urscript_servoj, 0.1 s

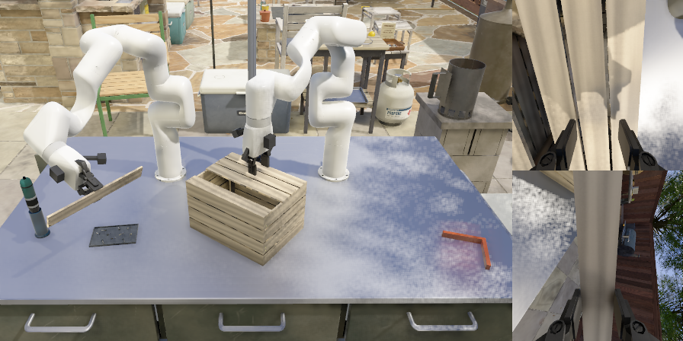R joints -10 7 -30 123 75 80 -39, 549 -446 264, 57 74 -37, 22 30 93, 41. L joints -7 -11 49 124 9 64 86, 360 22 231, -1 1 -100, -74 67 1, 54. Camera 1581 4 976, -85 1 -53, 1 100 0
servoj([-0.1726, 0.1212, -0.5191, 2.1455, 1.3006, 1.3974, -0.6732]) # right
rq_move(136) # right
servoj([-0.1138, -0.1899, 0.8626, 2.1612, 0.1578, 1.1225, 1.5096]) # left
rq_move(99) # left

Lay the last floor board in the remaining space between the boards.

servoj([-0.0748, -0.0848, -0.4478, 2.2720, 1.1677, 1.1547, -0.3401]) # right
rq_move(162) # right
servoj([-0.0772, -0.3129, 0.7078, 2.2334, 0.2213, 1.1657, 1.0948]) # left
rq_move(111) # left
